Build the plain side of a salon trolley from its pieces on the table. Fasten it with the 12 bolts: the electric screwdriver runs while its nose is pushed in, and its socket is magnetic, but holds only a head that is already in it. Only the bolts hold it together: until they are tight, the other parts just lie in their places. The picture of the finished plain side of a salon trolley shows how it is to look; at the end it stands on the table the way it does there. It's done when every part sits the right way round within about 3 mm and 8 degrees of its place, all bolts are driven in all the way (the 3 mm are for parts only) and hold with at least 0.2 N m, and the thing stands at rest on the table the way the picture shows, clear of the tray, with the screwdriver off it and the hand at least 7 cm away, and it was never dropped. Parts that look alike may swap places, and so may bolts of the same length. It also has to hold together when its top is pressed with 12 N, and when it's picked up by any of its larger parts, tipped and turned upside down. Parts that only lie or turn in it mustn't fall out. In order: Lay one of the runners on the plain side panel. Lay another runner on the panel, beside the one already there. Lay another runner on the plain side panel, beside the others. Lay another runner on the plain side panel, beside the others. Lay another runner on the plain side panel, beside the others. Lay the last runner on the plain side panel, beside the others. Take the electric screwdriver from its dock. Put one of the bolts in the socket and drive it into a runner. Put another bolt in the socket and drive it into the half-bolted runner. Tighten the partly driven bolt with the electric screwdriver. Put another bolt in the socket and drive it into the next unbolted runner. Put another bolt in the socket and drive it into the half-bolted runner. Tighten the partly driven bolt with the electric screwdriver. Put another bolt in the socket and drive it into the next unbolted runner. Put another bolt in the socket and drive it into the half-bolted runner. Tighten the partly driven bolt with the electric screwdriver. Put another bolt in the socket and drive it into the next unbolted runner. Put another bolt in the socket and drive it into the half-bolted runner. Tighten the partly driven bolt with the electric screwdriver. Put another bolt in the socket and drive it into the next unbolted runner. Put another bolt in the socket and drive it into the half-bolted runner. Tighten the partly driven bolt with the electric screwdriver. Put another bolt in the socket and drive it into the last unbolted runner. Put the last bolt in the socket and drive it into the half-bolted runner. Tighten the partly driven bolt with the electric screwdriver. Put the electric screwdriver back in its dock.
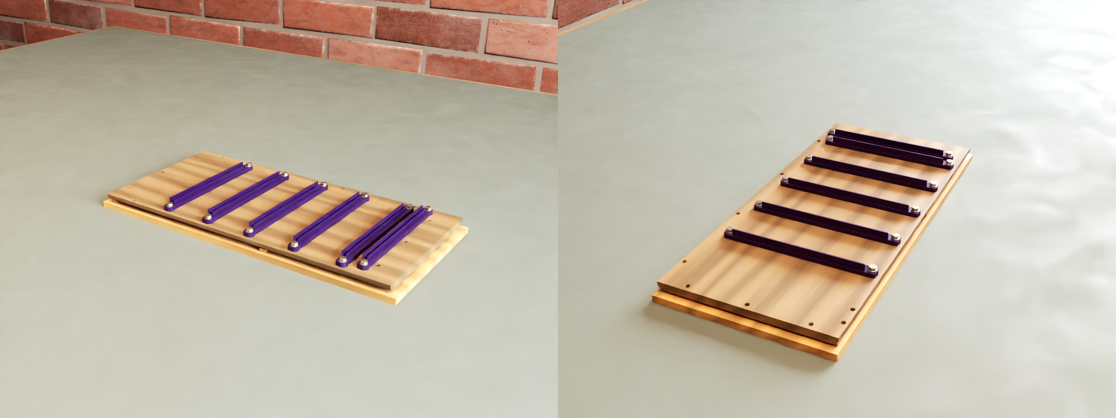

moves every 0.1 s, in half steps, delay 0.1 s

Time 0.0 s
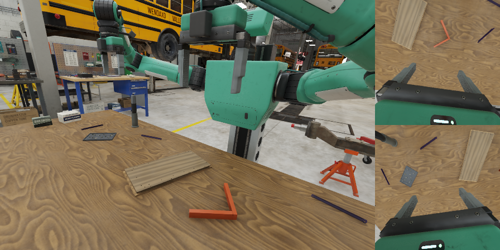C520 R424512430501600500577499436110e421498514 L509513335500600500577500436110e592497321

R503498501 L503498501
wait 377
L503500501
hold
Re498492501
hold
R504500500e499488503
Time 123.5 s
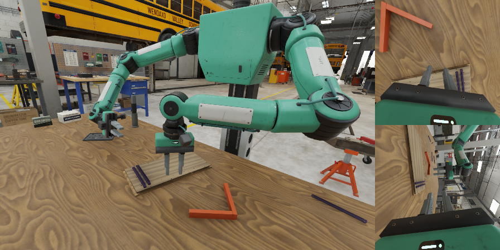C520 R433570413573508432512401502023e412501515 L494583362499600500401499486030e586526347

L592500465502532499500
L590498461502532499500
L588498458500534500505
L588498458500534500500
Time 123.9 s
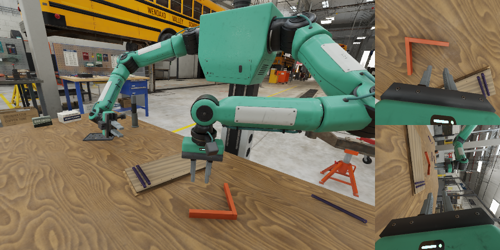C520 R433570412573508432512401502023e412501515 L514583354499600500401499512030e606521342

L589498459500532500500
L591498463500532500500
L591498463500534500500
L589498459500534500500
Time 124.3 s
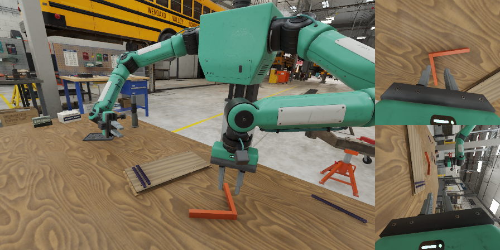C520 R433570412573508432512401502023e412501515 L533582345499600500407499537035e625513340

L590496457500532500500
L589496455500532500500
L590498457500534500505
L590498461500534500500
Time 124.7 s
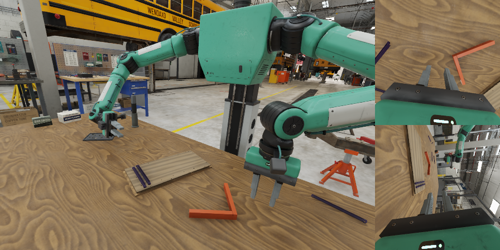C520 R433570412573508432513401502023e412501515 L553582335499600500420499559035e643503342

L591498463500532500500e557450517
L589500464500532500500
L591500463500534500500
L590500461500534500500
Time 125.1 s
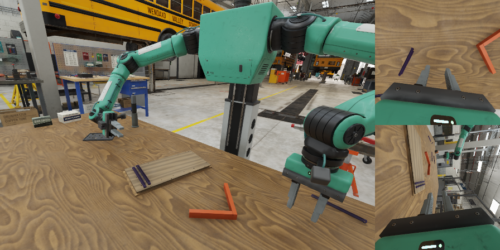C520 R433570412573508432513401502023e412500514 L573582326500600501437499578040e657492346

L590500461500534500500
L590502461500532500500
L582510463499530498500
L559538474499522498500
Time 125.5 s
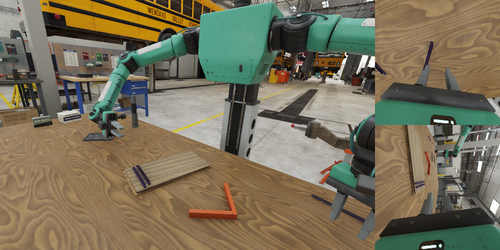C520 R433570412573508432513401502023e412501514 L593583317500600501459499591040e667484352

L533560486500514500500
L513556496
L504536500
L501516502
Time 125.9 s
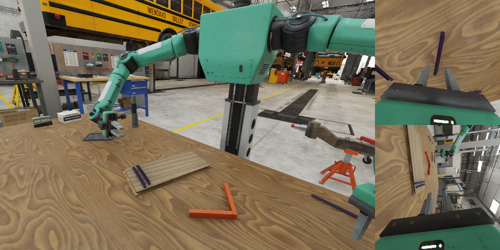C520 R433570412573508432513401501023e412501514 L602594313500600501470499596040e666486352

hold
hold
hold
hold
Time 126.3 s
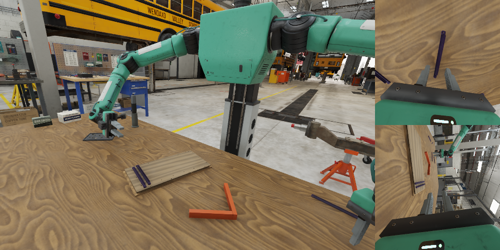C520 R433570412573508432513401502023e412500514 L602595313500600501470499595040e666487352

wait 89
L499508503498500501500
L498520501498500501478
L498524501498500501500
L497520504
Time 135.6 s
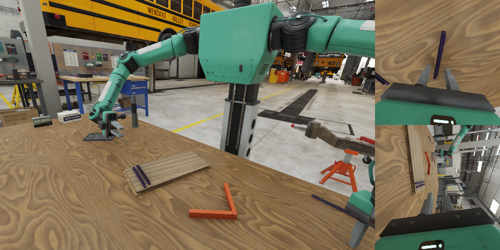C520 R433570412573508432513401502023e412501514 L601598313500600500470500595018e665489352

L500510504
hold
hold
L501498502499500498494
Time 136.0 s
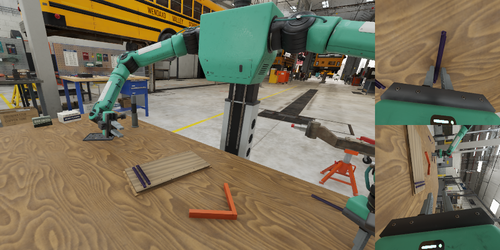C520 R433570412573508432513401502023e412500514 L601601313500600500470500595018e665490351

hold
hold
hold
L501498502500500500497
L501498502500500500497
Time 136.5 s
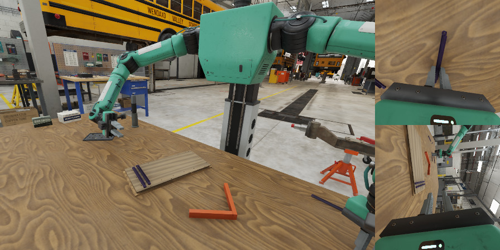C520 R433570412573508432513401502023e412500514 L601601313501600499470501595010e665490351

hold
L501502502500500500495
L501502502500500500495
hold
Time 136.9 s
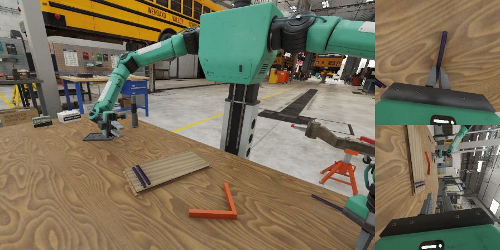C520 R433570412573508432513401502023e412501514 L601600313501600499470501595007e665489351

hold
hold
hold
hold
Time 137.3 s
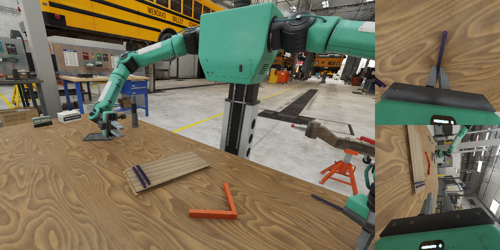C520 R433570412573508432513401502023e412501514 L601600313501600500470500595007e665489351

hold
hold
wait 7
R502498499498500501500 L503504501
R512494492487498511500 L501488502
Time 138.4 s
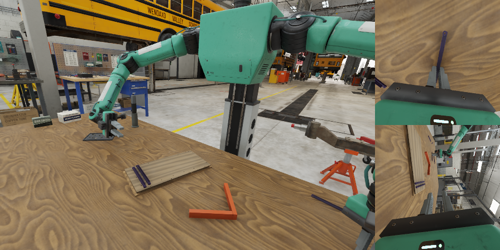C520 R433570412573508432513401502023e412501514 L601600313501600500470501595007e665489351

R525490483473496522500 L498466501501500502500
R540484472454492533500 L484440508503498507500
R553480462437490545500 L467426518506494513500
R559478456429490552500e508526476 L445436533513490523500
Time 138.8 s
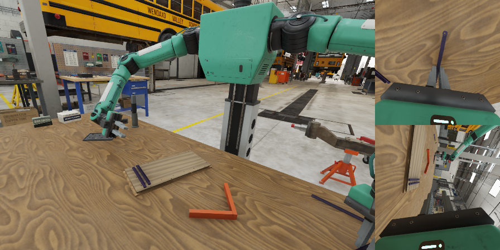C520 R440567407575505434532409528023e413503513 L599591314497600501469498595008e667486352

R554476456428492552500 L425454543519488531500
R555476454427492551500 L416462547523486533500
R556476455426494549500 L414464548525486534500
R557476457426496549500 L415464550527486534500
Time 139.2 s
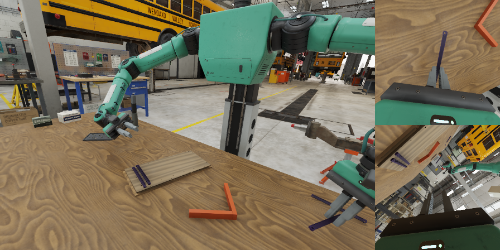C520 R454562395578499438558464573023e417511507 L580580325471594516462473589008e668483353

R557478457426496549500 L414462552526486532500e487508491
R557478457425496547500 L414460552526486532500
R554478456424498545506 L413456550526488532500
R553478457424500545500 L413458550528488531500
